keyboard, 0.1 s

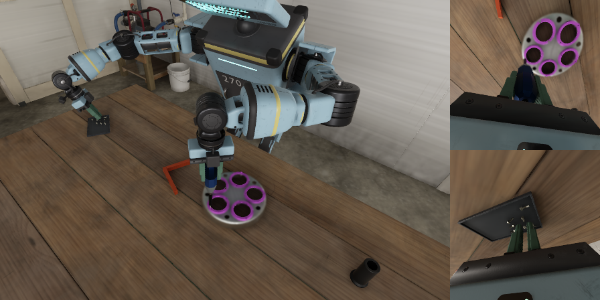R -578 684 984, 42 90 9, -20 0 98, 10. L -19 515 468, 0 100 -1, 98 0 19, 33. Base. Camera 713, 3 67 75, 100 -4 0

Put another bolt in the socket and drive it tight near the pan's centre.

R> f3 L> f2 w1 x33
